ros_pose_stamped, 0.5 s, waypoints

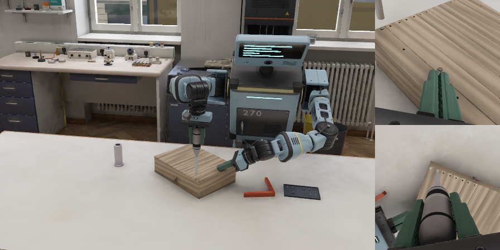R 635 -265 1013, 0 0 -100, -9 -100 0, 33. L 545 -174 857, -8 -86 -50, -100 9 1, 2. Base. Camera 2054 -68 1643, -92 -15 -37, -17 99 1
right_pose: {position: {x: 0.6352, y: -0.2652, z: 1.0129}, orientation: {x: -0.999, y: 0.045, z: 0.000, w: 0.001}}
right_gripper: {position: 0.0328}
left_pose: {position: {x: 0.5446, y: -0.1736, z: 0.8575}, orientation: {x: 0.587, y: -0.639, z: 0.335, w: 0.369}}
left_gripper: {position: 0.0018}
base: {forward: 0.0000, left: 0.0000, turn_left: 0.000}

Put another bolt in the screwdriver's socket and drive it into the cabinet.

right_pose: {position: {x: 0.6025, y: -0.1911, z: 1.0508}, orientation: {x: -0.999, y: 0.045, z: 0.001, w: 0.001}}
right_gripper: {position: 0.0000}
left_pose: {position: {x: 0.5475, y: -0.1530, z: 0.8721}, orientation: {x: 0.565, y: -0.614, z: 0.370, w: 0.409}}
left_gripper: {position: 0.0000}
